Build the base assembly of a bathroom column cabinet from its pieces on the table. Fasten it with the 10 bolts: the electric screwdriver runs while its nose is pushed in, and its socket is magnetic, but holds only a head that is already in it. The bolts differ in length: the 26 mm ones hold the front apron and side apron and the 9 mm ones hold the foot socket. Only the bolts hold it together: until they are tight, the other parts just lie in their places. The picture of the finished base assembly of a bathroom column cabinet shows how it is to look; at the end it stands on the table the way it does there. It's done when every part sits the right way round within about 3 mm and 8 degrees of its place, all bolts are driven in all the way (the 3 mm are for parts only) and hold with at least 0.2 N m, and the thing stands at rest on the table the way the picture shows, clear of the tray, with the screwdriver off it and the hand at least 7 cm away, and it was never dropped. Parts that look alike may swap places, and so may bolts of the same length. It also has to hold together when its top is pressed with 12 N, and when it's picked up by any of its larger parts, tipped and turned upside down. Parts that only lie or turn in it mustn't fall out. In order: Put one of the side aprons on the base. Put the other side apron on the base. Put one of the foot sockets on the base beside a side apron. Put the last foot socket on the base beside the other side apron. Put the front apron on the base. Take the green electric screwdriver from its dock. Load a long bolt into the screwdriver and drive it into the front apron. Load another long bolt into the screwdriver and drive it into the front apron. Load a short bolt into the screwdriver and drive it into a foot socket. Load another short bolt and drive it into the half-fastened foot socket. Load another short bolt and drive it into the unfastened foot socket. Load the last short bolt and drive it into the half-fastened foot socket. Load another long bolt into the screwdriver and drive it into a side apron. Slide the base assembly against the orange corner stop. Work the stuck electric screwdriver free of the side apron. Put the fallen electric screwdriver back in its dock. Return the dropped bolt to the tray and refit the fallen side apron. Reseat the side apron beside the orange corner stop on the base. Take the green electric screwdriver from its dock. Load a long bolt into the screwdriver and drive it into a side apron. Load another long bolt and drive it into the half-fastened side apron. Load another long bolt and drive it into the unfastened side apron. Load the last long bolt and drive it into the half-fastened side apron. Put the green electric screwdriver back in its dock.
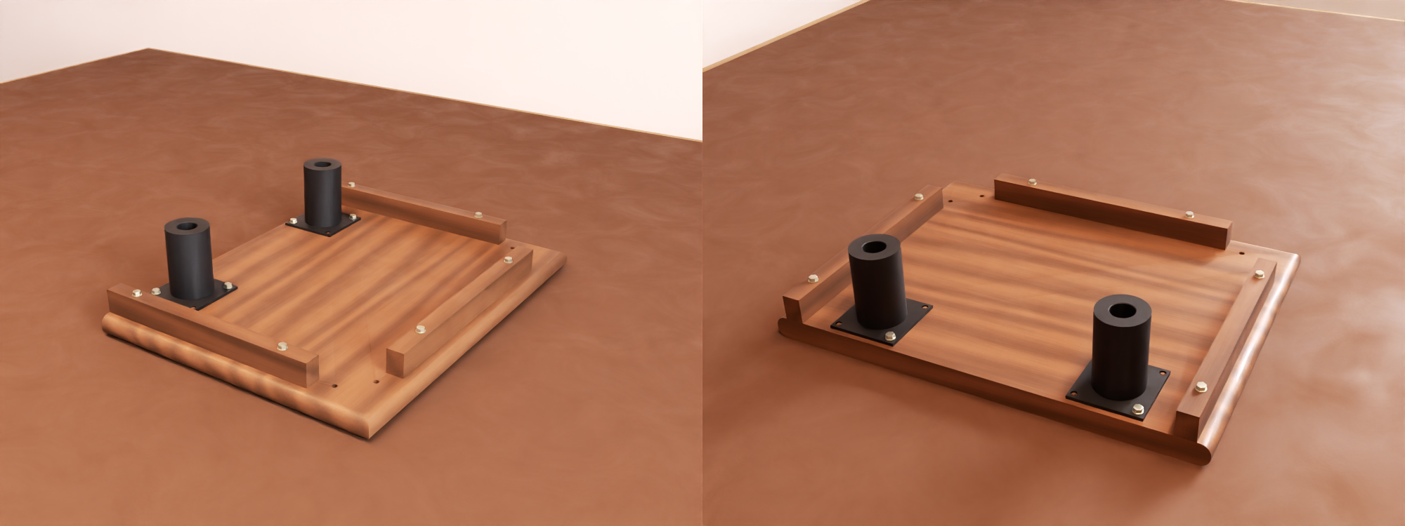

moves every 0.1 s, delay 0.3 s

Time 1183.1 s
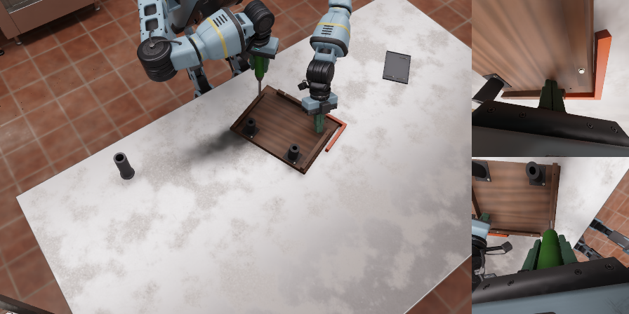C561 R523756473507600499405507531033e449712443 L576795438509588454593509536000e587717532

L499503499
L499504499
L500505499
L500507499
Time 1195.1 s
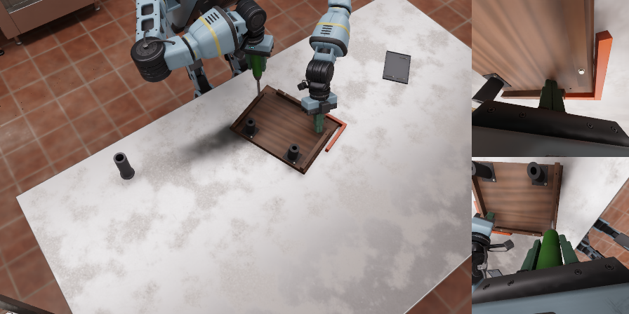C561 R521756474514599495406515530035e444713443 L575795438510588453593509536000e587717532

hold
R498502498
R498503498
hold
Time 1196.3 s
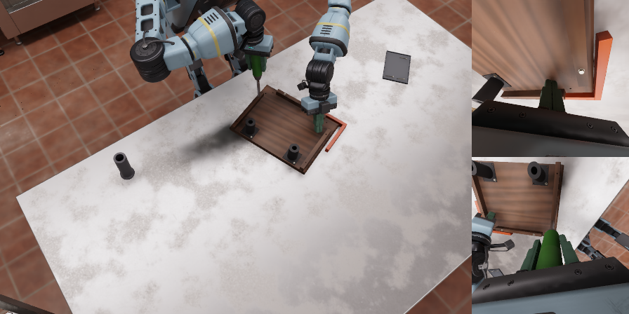C561 R521756474515599495406516530036e444713443 L575795438510588453593509536000e587717532

hold
hold
hold
hold
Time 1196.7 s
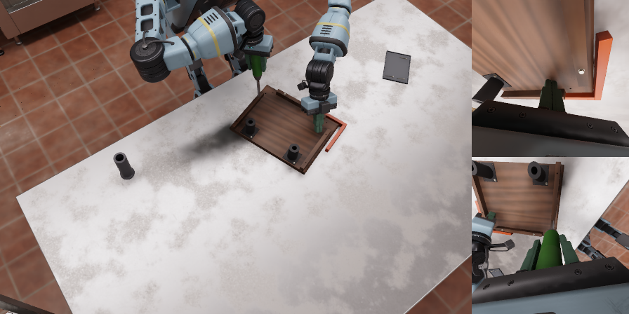C561 R521756474516599495406516530036e444713443 L575795438510588453593509536000e587717532

hold
hold
hold
hold
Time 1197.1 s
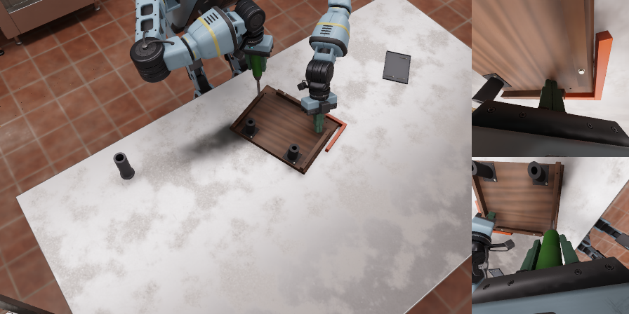C561 R521756474515599495406516530036e444713443 L575795438510588453593509536000e587717532

hold
hold
hold
hold
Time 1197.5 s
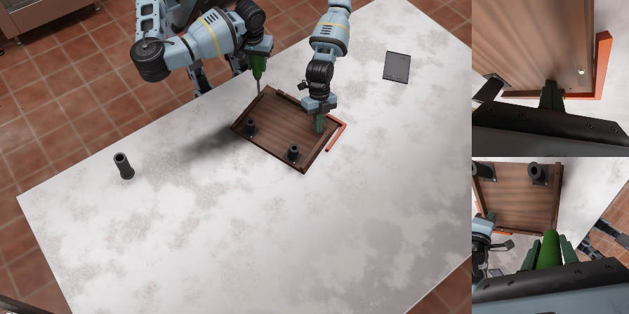C561 R521756474515599495406515530036e444713443 L575795438510588453593509536000e587717532

hold
hold
hold
hold
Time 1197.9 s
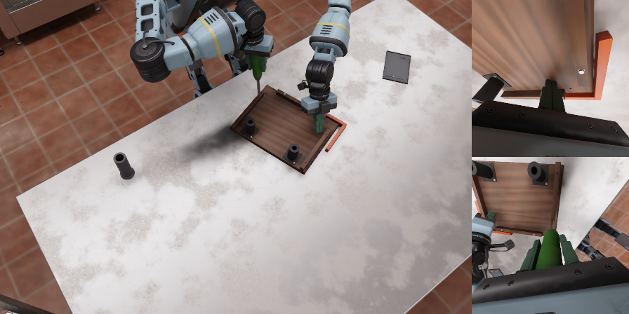C561 R521756474515599495406516530036e444713443 L575795438510588453593509536000e587717532

R498505499499500496500
hold
R499505499498500495490
R499505499498500495490
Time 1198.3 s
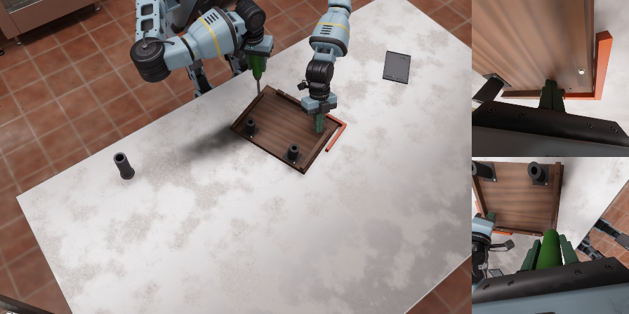C561 R521756474515599495406516530036e444713443 L575795438510588453593509536000e587717532

R499506499498499495490
R499507499
R499507499497500494500
hold
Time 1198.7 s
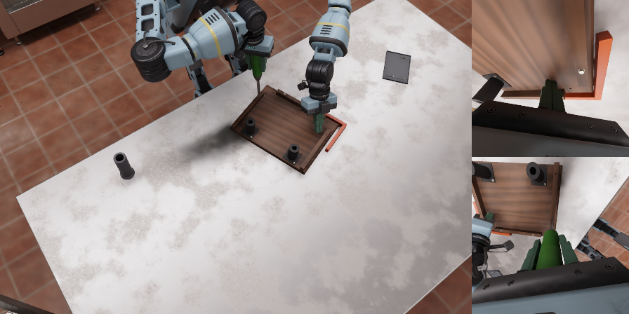C561 R521756474513599496406514531035e445713443 L575795438510588453593509536000e587717532

R500506499
hold
hold
hold
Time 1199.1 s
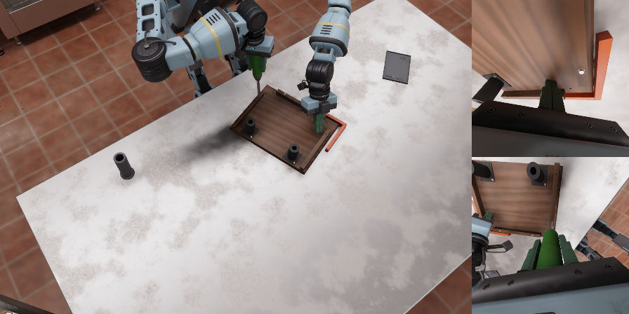C561 R521757474512599495405513529034e445713443 L575795438510588453593509536000e587717532

hold
hold
hold
hold
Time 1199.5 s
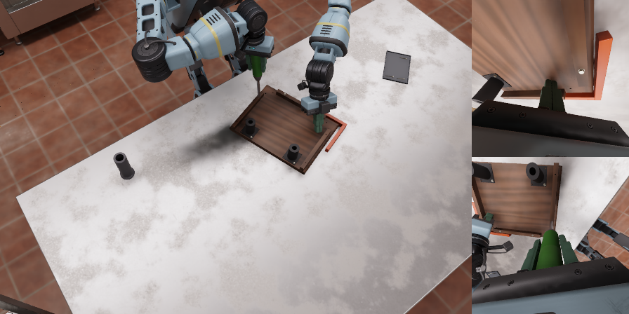C561 R521757474513599496406513531034e445713443 L575795438510588453593509536000e587717532

R499506499
hold
hold
hold
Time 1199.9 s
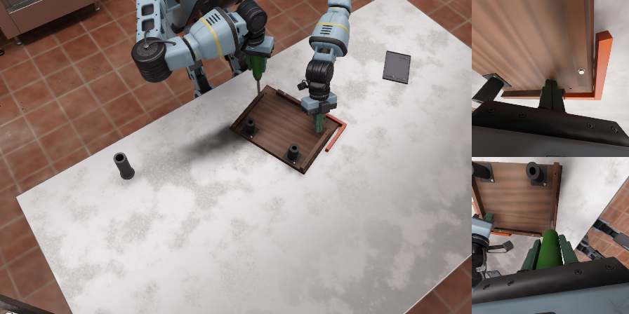C561 R521757474513599496406513531034e445713443 L575795438510588453593509536000e587717532

hold
hold
hold
hold
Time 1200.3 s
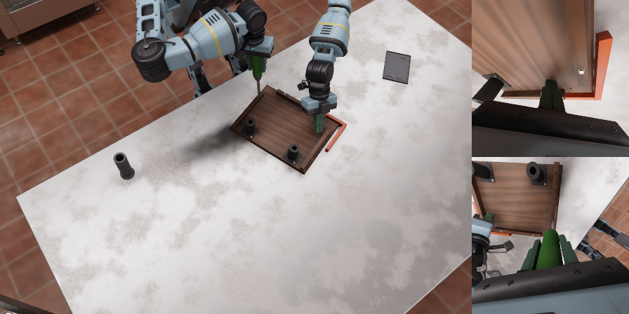C561 R521757474513599496406514531035e445713443 L575795438510588453593509536000e587717532

hold
hold
hold
hold
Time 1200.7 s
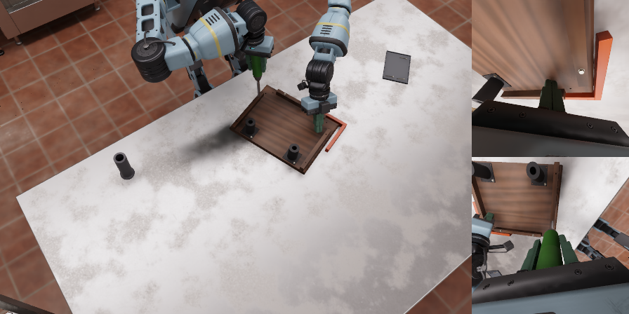C561 R521757474513599496406514531035e445713443 L575795438510588453593509536000e587717532

hold
hold
hold
hold
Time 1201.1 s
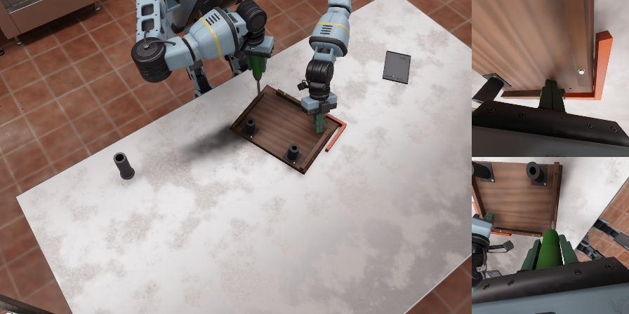C561 R521757474513599496406514531035e445713443 L575795438510588453593509536000e587717532

R500507498
hold
R500507499
R499508499
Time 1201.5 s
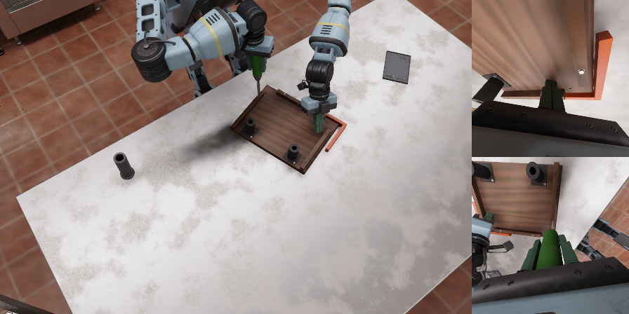C561 R521757474513599496406514531035e445713443 L575795438510588453593509536000e587717532

R499508499
hold
hold
hold
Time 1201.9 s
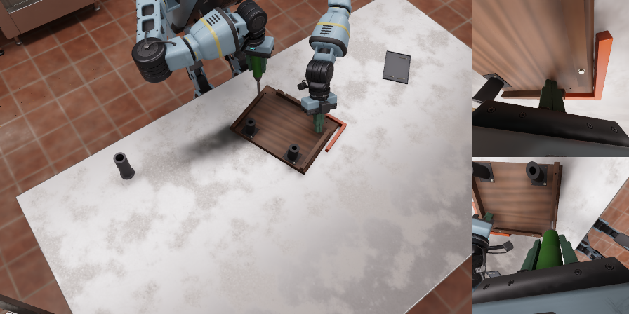C561 R521757474513599496406514531035e445713443 L575795438510588453593509536000e587717532

hold
hold
hold
hold
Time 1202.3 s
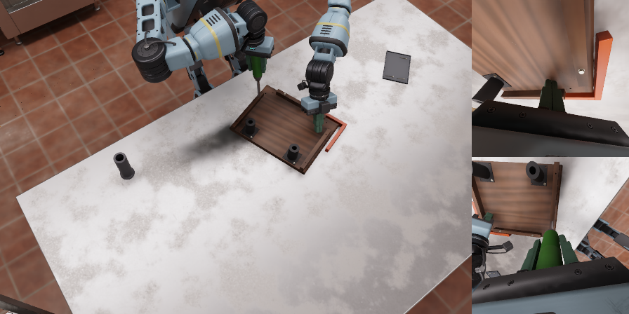C561 R521757474513599496406514531035e445713443 L575795438510588453593509536000e587717532

hold
hold
hold
hold
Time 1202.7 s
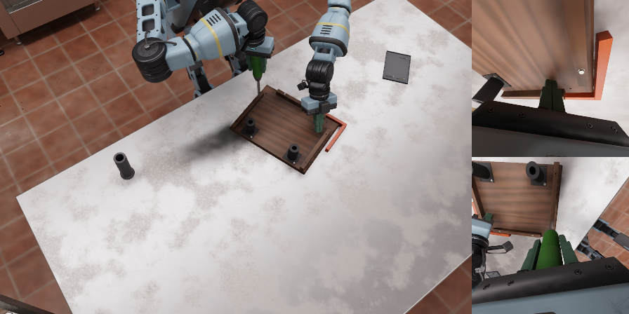C561 R521757474513599496406513531034e445713443 L575795438510588453593509536000e587717532

R499507499
hold
hold
hold
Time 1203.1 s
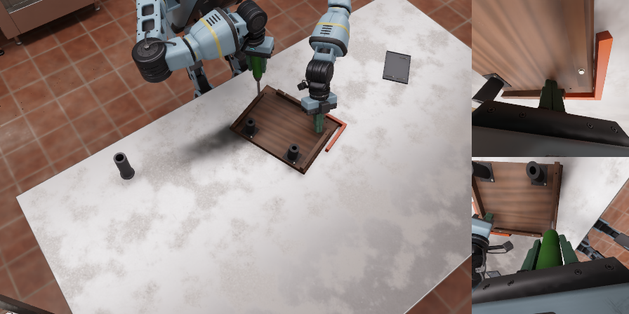C561 R521757474513599496406514531035e445714443 L575795438510588453593509536000e587717532

hold
hold
hold
hold
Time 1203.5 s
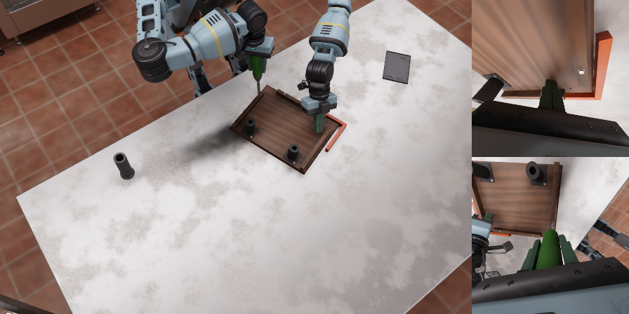C561 R521757474513599496406514531035e445713443 L575795438510588453593509536000e587717532

hold
hold
hold
R499505499
